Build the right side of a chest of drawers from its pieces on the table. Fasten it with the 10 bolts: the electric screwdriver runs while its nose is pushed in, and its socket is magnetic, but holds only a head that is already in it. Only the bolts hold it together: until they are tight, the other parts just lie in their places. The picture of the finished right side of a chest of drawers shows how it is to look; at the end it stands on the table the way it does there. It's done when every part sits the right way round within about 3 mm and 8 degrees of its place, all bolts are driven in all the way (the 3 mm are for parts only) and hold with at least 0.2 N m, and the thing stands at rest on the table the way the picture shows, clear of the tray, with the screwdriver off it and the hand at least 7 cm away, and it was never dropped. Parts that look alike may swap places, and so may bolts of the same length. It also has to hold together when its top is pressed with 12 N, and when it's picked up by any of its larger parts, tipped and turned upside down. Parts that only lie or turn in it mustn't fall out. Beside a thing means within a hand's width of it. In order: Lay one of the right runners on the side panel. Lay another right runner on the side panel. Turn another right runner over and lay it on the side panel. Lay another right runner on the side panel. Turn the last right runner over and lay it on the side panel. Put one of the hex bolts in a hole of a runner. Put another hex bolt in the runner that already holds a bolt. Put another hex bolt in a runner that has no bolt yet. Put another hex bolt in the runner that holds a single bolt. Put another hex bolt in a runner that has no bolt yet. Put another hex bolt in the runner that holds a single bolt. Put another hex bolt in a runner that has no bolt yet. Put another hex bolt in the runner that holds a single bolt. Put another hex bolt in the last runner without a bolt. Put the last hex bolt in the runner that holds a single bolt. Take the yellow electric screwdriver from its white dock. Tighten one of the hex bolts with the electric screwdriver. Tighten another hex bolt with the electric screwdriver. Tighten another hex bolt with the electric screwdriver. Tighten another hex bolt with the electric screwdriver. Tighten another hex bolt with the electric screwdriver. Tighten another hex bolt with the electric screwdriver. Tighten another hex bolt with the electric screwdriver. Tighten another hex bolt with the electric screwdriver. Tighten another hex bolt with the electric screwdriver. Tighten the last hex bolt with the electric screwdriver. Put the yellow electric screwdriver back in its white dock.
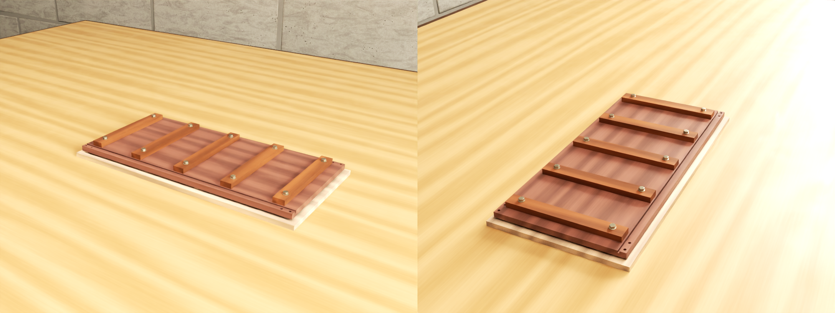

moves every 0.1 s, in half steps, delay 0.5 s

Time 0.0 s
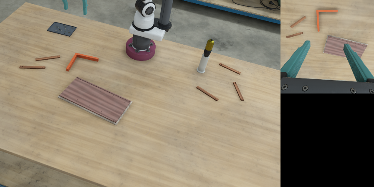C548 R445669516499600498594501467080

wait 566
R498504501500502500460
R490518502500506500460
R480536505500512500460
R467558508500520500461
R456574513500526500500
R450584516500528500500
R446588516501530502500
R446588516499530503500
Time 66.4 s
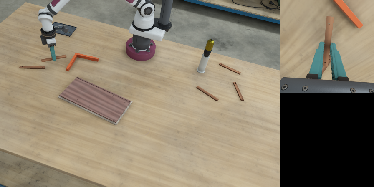C548 R413743518497600501542502409014

R589490430499480498500
R588492428498480496500
R588492428498482496500
R588496428499482498500
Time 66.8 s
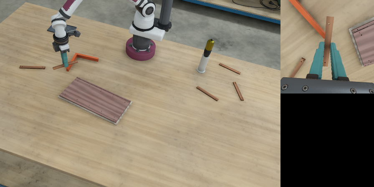C548 R431740503497600500553502415014

R590500427499480498500
R592504426498480496500
R591506424498480496500
R589510425498480496500
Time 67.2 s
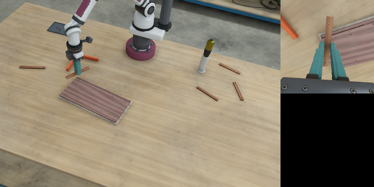C548 R451738486497600500566502424014

R588512428499480498500
R588514428499480498500
R587514426497480497500
R588516428497480497500
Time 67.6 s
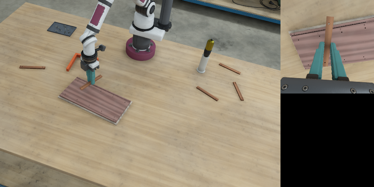C548 R470738470498600500576502435014

R583518432499482498500
R561528451499488498500
R533536472497492497500
R513528490
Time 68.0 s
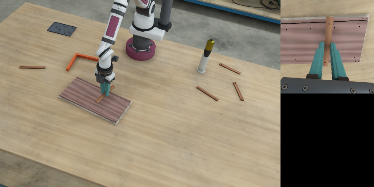C548 R485741457498600500583502445014

hold
hold
hold
hold
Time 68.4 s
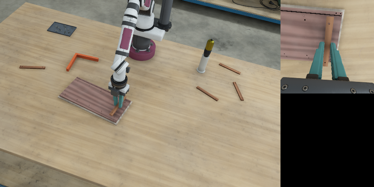C548 R498746447499600499588501453014

hold
hold
hold
hold
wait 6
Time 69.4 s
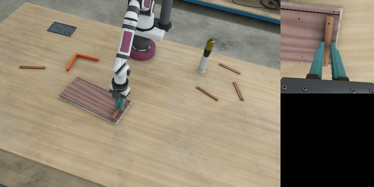C548 R498748446499600499589500454014

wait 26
R502502499
R504504500
R505508502
R503508503
R501506502
R500506500
R499506498
hold
hold
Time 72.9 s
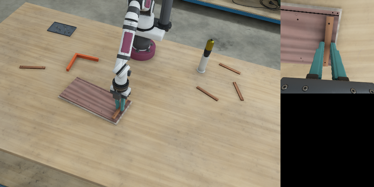C548 R499749447499600499589500453014

hold
hold
hold
hold
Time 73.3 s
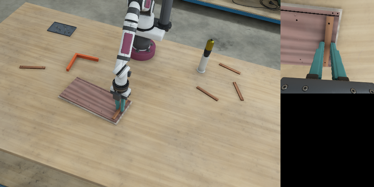C548 R499750447499600499588500453014

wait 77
R500500500
R500500500500500500516
hold
hold
hold
hold
hold
R503494501
R508476503499494503500
R521462508501486502500
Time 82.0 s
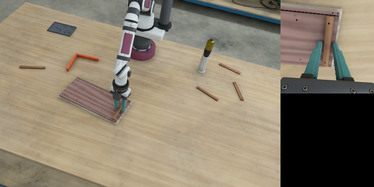C548 R499750447499600499588500453030

R554462518500478500500
R583470529500472500500
R599476535502468499500
R601478536502466499500
R602482538502466499500
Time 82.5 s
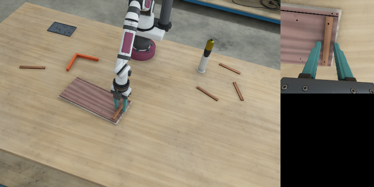C548 R500747447498600498590501456030

R602486538501466497500
R602488538501466497500
R604490537502466499500
R608494535502466499500
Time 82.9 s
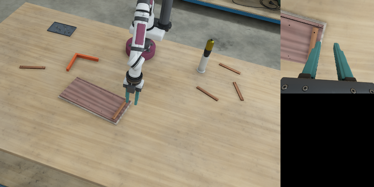C548 R520740453498600498598501479030

R608496535503464497500
R608498535503464497500
R608500535501466497500
R608506535501466497500
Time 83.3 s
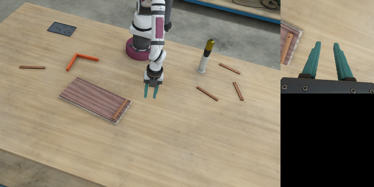C548 R539737459498600497600502500030

R609512537501464497500
R606516536501464497500
R605520534501464497500
R603522530501464497500
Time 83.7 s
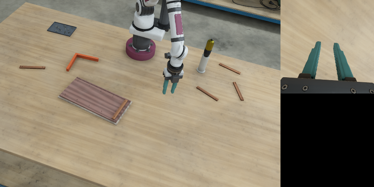C548 R561736466499600498597502525030

R602522531501464497500
R600522532501466497500
R588526531501470497500
R562534521499480498500
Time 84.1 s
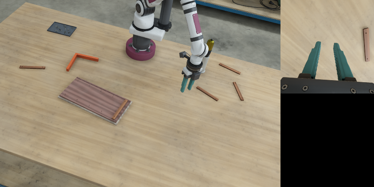C548 R583739473499600497588502548030

R534536511499490498500
R515522504501496497500
hold
hold
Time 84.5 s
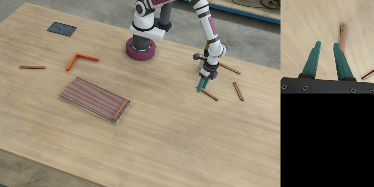C548 R604743480499600498573502568030

hold
hold
hold
hold
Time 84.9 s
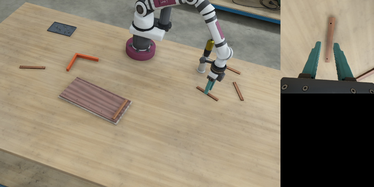C548 R611748482500600498568501574030

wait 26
R500502500
R503514503
R505524506
R504524505
R501520502
hold
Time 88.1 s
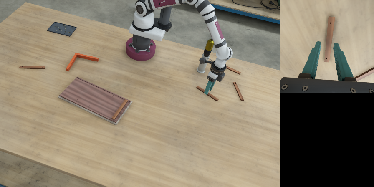C548 R611749482501600498568501574030

hold
R500500500
R500500500500500500479
hold
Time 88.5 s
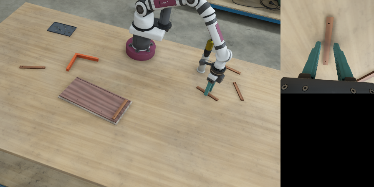C548 R612753483500600498568501574030

R500500500
hold
hold
hold
hold
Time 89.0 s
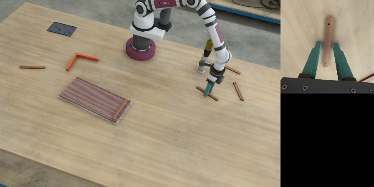C548 R612754483500600498568501574030

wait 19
R498494501
R493478499500506500500
R480464494500512500500
R448464486500518500500
R418472482500520500500
R399480480501522502500
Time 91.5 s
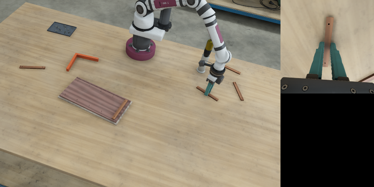C548 R611754483500600498568501574014

R394484478502522504500
R392486478502522504500
R391488481499522503500
R389488482499524503500
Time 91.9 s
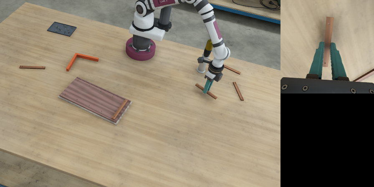C548 R604747481502600498574500567014

R389488482500524504500
R389488482502524504500
R390490484502522504500
R392492485500522504500
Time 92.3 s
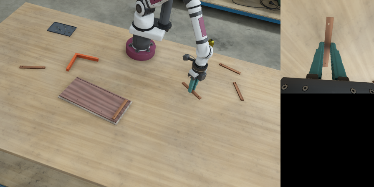C548 R579743476501600498585500553014

R393492486500524504500
R392492489499524503500
R388492491501524502500
R386494490502524504500
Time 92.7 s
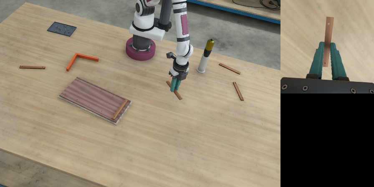C548 R559741473501600498592500539014

R384494491502524504500
R387498493500522504500
R388500495500522504500
R389500497500524504500
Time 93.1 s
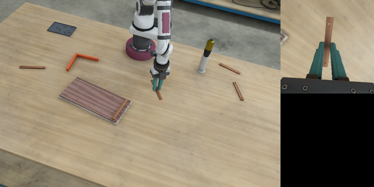C548 R537739471501600498597500523014

R388500500501524502500
R388504504501524502500
R388506509500524504500
R388506509500524504500
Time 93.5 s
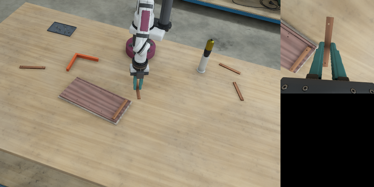C548 R513738470500600499600500507014

R389508510502524504500
R389510512501524502500
R390510514501524502500
R390508514501524502500
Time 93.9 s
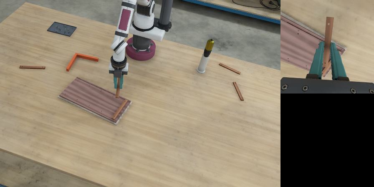C548 R490739470501600499599499490014

R391508511500522504500
R394512512500522504500
R406518511501520502500
R435530507501514502500
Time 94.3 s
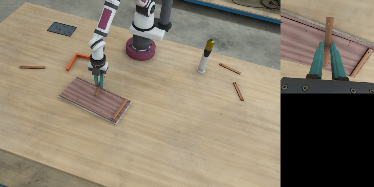C548 R465741474500600499596499470014

R467536504
R487524501499502503500
R496508500
hold
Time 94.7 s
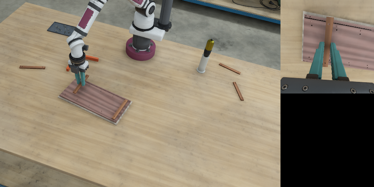C548 R444743476500600500590500456014

hold
hold
hold
hold
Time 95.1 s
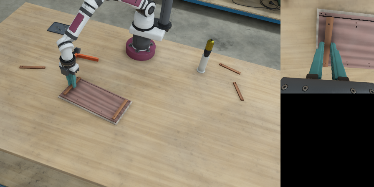C548 R439748477499600500588501453014

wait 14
R499502498
R497506499
R497508499499500503500
R498508501
hold
R500506500
R500506500
hold
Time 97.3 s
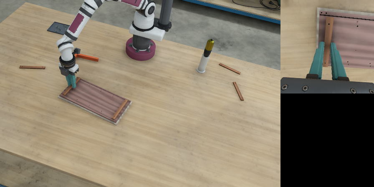C548 R439749477499600500588501453014

hold
hold
hold
hold
